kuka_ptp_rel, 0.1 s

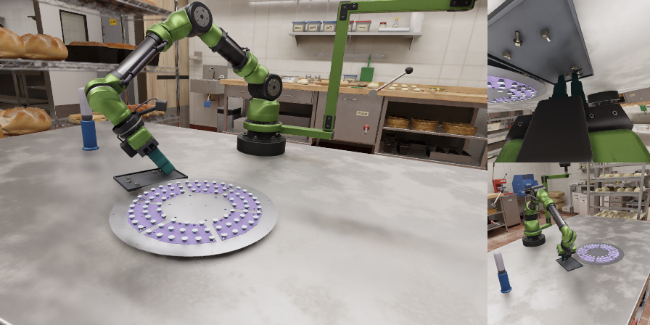R joints 30 53 10 79 -28 100 -14, 371 -120 22, -46 39 -80, -64 -77 0, 13. Camera 933 319 263, -88 -36 -30, -39 92 5

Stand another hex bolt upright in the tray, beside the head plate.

GRIP(10.1)
